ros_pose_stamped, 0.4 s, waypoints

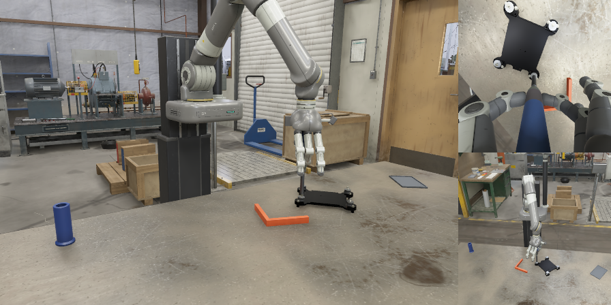R 564 125 153, 1 0 -100, 86 -51 0, 22, tips 0 -26 157, 30 94 176, 0 20 160, -30 94 176. Base. Camera 1335 -644 426, -83 52 -22, 53 85 0
pose: {position: {x: 0.5636, y: 0.1248, z: 0.1534}, orientation: {x: 0.868, y: 0.497, z: 0.003, w: 0.001}}
gripper: {position: 0.0225}
thumb: {thumb_x: 0.0000, thumb_y: -0.0256, thumb_z: 0.1572}
index: {index_x: 0.0303, index_y: 0.0941, index_z: 0.1761}
middle: {middle_x: 0.0000, middle_y: 0.0202, middle_z: 0.1600}
ring: {ring_x: -0.0303, ring_y: 0.0943, ring_z: 0.1763}
base: {forward: 0.0000, left: 0.0000, turn_left: 0.000}

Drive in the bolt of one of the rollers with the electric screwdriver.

pose: {position: {x: 0.5630, y: 0.1238, z: 0.1484}, orientation: {x: 0.868, y: 0.497, z: 0.000, w: 0.001}}
gripper: {position: 0.0077}
thumb: {thumb_x: 0.0000, thumb_y: -0.0099, thumb_z: 0.1485}
index: {index_x: 0.0303, index_y: 0.0941, index_z: 0.1760}
middle: {middle_x: 0.0000, middle_y: -0.0040, middle_z: 0.1470}
ring: {ring_x: -0.0303, ring_y: 0.0942, ring_z: 0.1763}
base: {forward: 0.0002, left: 0.0000, turn_left: 0.000}
